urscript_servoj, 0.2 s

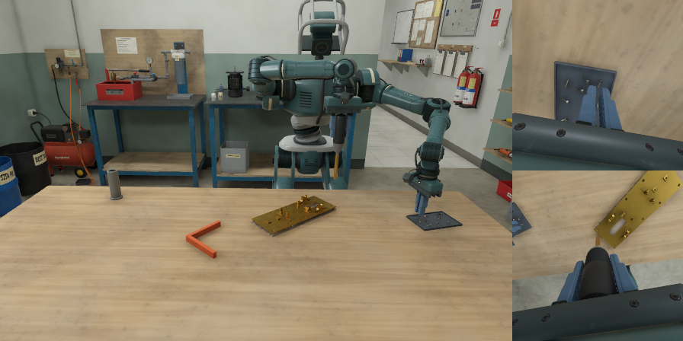R joints 110 10 -96 74 -70 93 -118, 488 1 1049, 0 0 -100, 5 -100 0, 37. L joints 79 40 -96 70 -93 75 -50, 554 285 798, 0 0 -100, -99 -17 0, 8. Torso joints 358. Base. Camera 1585 -283 1347, -93 1 -37, 0 100 0
servoj([1.9157, 0.1668, -1.6728, 1.2991, -1.2280, 1.6259, -2.0667]) # right
rq_move(168) # right
servoj([1.3859, 0.7035, -1.6787, 1.2220, -1.6310, 1.3120, -0.8644]) # left
rq_move(238) # left
set_torso([0.358])
set_base([0.000, 0.000, 0.0000])

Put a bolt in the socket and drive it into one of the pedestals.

servoj([1.9176, 0.1670, -1.6715, 1.2991, -1.2270, 1.6278, -2.0663]) # right
rq_move(192) # right
servoj([1.3864, 0.7048, -1.6784, 1.2238, -1.6309, 1.3121, -0.8629]) # left
rq_move(235) # left
